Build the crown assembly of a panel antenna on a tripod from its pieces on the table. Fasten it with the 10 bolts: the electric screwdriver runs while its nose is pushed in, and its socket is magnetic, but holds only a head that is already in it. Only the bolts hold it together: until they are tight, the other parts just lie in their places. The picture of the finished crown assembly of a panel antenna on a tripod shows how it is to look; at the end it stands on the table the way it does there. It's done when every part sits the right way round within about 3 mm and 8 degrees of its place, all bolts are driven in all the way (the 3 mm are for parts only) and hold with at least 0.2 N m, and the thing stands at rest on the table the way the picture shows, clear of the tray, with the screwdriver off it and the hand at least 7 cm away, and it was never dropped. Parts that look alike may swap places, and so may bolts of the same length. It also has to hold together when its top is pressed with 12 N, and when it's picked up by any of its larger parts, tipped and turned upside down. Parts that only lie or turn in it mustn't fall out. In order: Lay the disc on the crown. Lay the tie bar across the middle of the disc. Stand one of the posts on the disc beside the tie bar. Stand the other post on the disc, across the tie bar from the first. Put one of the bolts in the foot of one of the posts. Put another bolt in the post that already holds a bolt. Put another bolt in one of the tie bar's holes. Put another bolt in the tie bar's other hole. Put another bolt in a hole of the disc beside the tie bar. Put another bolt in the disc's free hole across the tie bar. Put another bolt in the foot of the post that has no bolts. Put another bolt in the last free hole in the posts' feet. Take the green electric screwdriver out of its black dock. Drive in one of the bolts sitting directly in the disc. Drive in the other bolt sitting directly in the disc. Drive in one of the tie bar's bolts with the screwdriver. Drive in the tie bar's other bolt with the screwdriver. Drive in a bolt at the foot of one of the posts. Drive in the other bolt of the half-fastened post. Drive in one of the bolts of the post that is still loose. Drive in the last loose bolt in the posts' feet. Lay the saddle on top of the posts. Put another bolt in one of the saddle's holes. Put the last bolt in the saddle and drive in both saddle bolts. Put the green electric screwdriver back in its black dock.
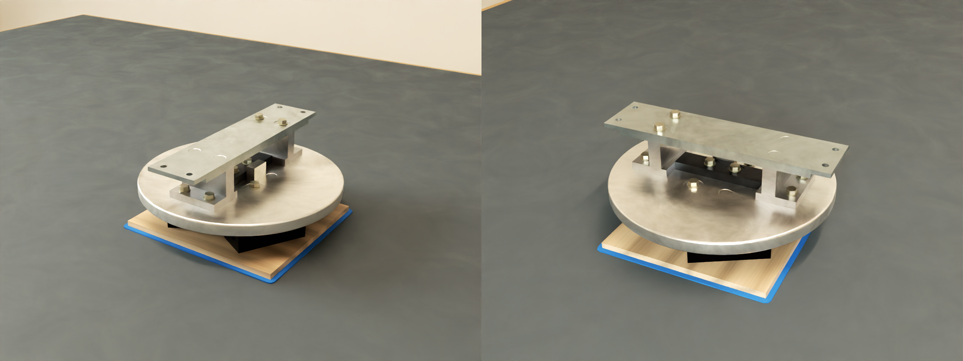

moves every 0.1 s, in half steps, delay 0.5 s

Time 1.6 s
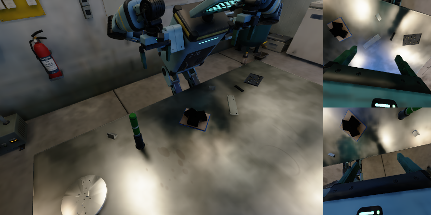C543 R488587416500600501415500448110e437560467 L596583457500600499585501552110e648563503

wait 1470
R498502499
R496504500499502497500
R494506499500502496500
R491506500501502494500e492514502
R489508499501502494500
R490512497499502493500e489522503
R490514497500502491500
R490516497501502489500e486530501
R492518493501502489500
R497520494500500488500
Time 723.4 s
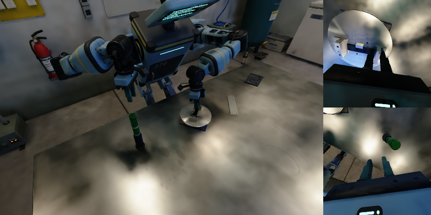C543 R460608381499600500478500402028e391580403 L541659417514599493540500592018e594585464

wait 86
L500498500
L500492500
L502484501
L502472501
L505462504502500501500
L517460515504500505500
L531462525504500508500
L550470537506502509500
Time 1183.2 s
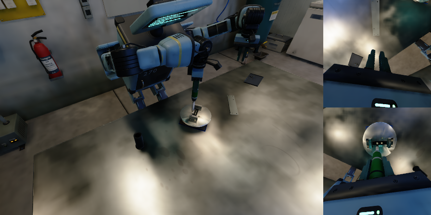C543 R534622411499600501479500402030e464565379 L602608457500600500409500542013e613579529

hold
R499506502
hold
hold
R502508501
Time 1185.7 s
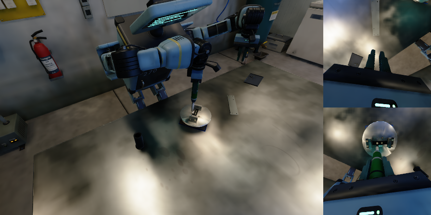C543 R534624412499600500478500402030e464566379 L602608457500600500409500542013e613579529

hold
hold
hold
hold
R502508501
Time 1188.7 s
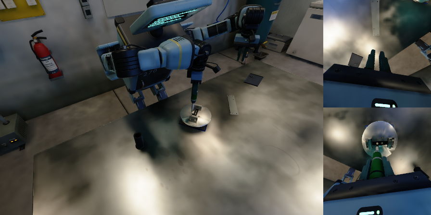C543 R534626412498600500479500402030e464566379 L602608457500600500409500542013e613580529

hold
hold
hold
hold
hold
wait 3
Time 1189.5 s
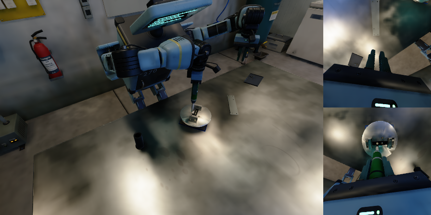C543 R534626412498600500479500402030e464566379 L602608457500600500409500542013e613580529

hold
hold
hold
hold
hold
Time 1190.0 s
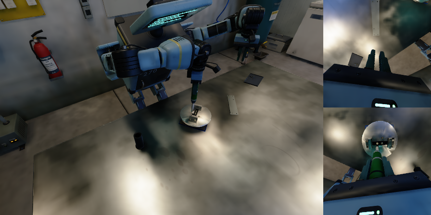C543 R534626412498600500479500402030e464566379 L602608457500600500409500542013e613580529

hold
hold
hold
hold
hold
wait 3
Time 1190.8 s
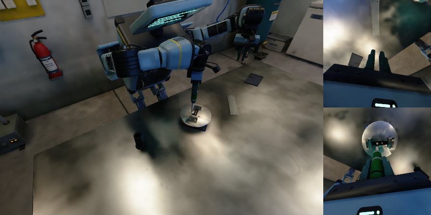C543 R534626412498600500479500402030e464566379 L602608457500600500409500542013e613580529

hold
hold
hold
hold
hold
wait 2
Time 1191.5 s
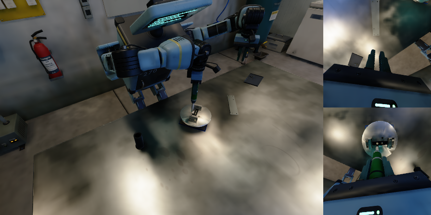C543 R534626412498600500479500402030e464566379 L602608457500600500409500542013e613580529

hold
hold
hold
hold
hold
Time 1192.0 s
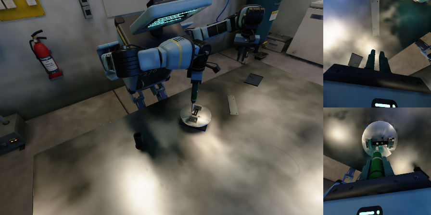C543 R534626412498600500479500402030e464566379 L602608457500600500409500542013e613580529

hold
hold
hold
hold
hold
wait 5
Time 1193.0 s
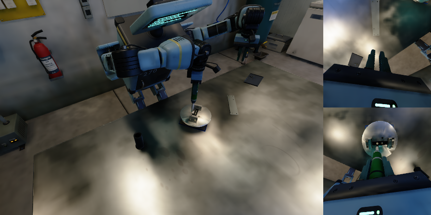C543 R534626412498600500479500402030e464566379 L602608457500600500409500542013e613580529

hold
hold
hold
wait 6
R501502498
R500496500
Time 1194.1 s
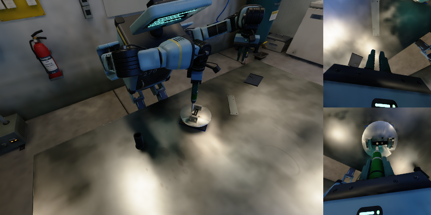C543 R534626412498600500479500402030e464566379 L602608457500600500409500542013e613580529

R500486500
R502476501
R507464498
R514464495
R519476491
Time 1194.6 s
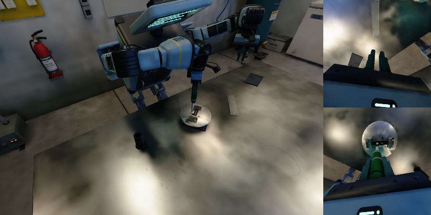C543 R534625412498600500479500402030e464566379 L602608457500600500409500542013e613580529

R520490490
R517502490
R513508492
R506510495
R501508498
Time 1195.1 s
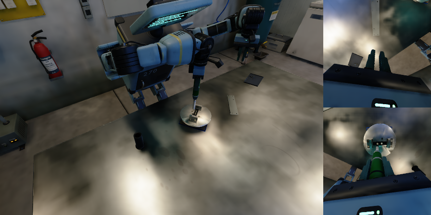C543 R535619411499600500479500402030e465564380 L602608457500600500409500542013e613580529

R500508500
R500508500
R499508502
R500508500
R499508502
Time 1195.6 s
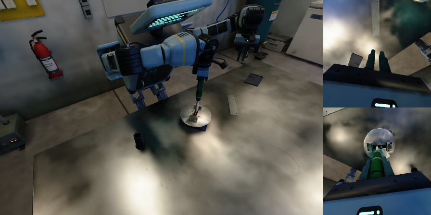C543 R539620409499600500479500402030e467565381 L602608457500600500409500542013e613580529

R499508502
hold
hold
R499508502
hold
